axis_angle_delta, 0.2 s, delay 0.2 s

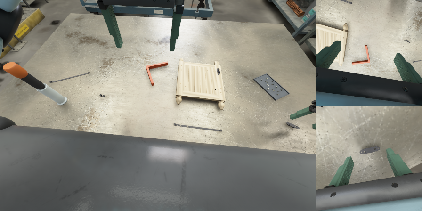R 399 -564 819, 0 0 -100, -43 -90 0, 69. L 428 58 1090, 0 0 -100, -1 100 0, 110. Base. Head 5 63. Camera 191 6 1248, 46 4 -89, 10 -100 0

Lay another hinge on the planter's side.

right position: -0.2 0.0 -0.2; rotation: -0.67 0.23 0.71 0.2; gripper: 6.6
left position: 0.0 0.0 0.0
